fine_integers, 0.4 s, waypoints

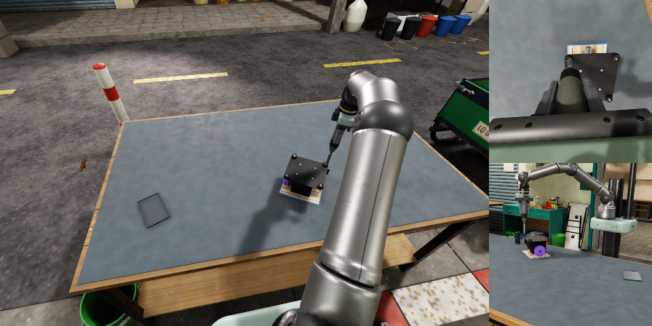R 628 -341 275, 2 3 -100, -87 50 0, 35. Base. Camera 12 135 841, 69 -13 -71, -18 -98 0
62796,-34089,27521,-15572,26922,236,3521,0,0,0

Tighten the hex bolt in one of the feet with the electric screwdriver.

63454,-33886,27587,-15610,26998,85,2597,0,0,0
